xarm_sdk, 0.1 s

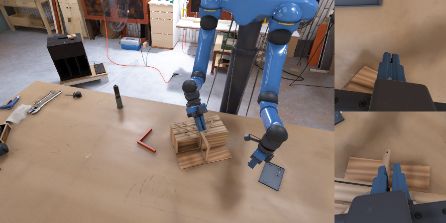R 665 85 201, 36 60 -72, 90 -42 11, 11. L 657 361 111, 10 -16 -98, 98 -17 12, 2. Base. Camera 1336 359 948, -60 -44 -67, -58 81 -1
right.set_servo_cartesian([665.5, 84.8, 200.7, 171.6, -43.7, 70.8])
right.set_gripper_position(101)
left.set_servo_cartesian([656.8, 361.2, 111.5, 172.8, 7.9, 79.3])
left.set_gripper_position(17)
base.move(0.0, 0.0, 0.0)

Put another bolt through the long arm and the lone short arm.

right.set_servo_cartesian([678.9, 130.6, 213.0, 164.8, -49.8, 81.2])
left.set_servo_cartesian([678.0, 322.1, 132.1, 169.9, 16.1, 75.9])
left.set_gripper_position(0)
